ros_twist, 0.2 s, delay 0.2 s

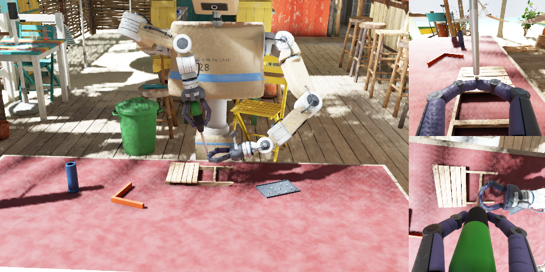R 349 -55 243, 0 20 -98, 0 98 20, 28, tips 0 -23 146, 0 22 146. L 350 -24 97, 1 -97 -24, -100 -1 0, 0, tips 0 7 129, 0 -6 130. Base. Camera 1936 50 828, -93 -5 -37, -5 100 0

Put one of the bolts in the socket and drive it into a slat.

right_twist: {linear: {x: -0.002, y: 0.001, z: 0.001}, angular: {x: 0.00, y: 0.00, z: 0.00}}
right_gripper: {position: 0.014}
right_thumb: {thumb_x: 0.000, thumb_y: 0.000, thumb_z: 0.000}
right_index: {index_x: 0.000, index_y: 0.000, index_z: 0.000}
left_twist: {linear: {x: 0.000, y: 0.000, z: 0.000}, angular: {x: 0.00, y: 0.00, z: 0.00}}
left_gripper: {position: 0.000}
left_thumb: {thumb_x: 0.000, thumb_y: 0.000, thumb_z: 0.000}
left_index: {index_x: 0.000, index_y: 0.000, index_z: 0.000}
cmd_vel: {linear: {x: 0.000, y: 0.000}, angular: {z: 0.00}}
